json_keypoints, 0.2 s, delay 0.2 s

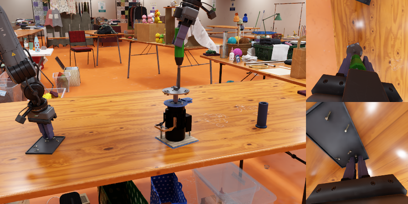R 28 -341 779, -16 21 -96, -78 -63 0, 12. L 317 72 1135, -17 -30 -94, -88 48 0, 37. Base. Camera 1160 -602 1236, -79 53 -29, 56 83 -1
{"right": {"points": [47.8, -365.8, 894.6, 40.9, -330.7, 779.0, 15.9, -350.7, 778.8]}, "left": {"points": [337.3, 107.6, 1247.4, 292.7, 85.6, 1134.6, 342.3, 58.2, 1134.5]}, "base": [0.0, 0.0, 0.000]}

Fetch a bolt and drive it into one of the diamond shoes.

{"right": {"points": [47.3, -364.3, 896.1, 42.2, -335.6, 778.9, 21.1, -352.5, 778.8]}, "left": {"points": [336.9, 107.9, 1244.2, 309.0, 77.0, 1131.2, 326.5, 67.3, 1131.3]}, "base": [0.1, -0.2, 0.000]}
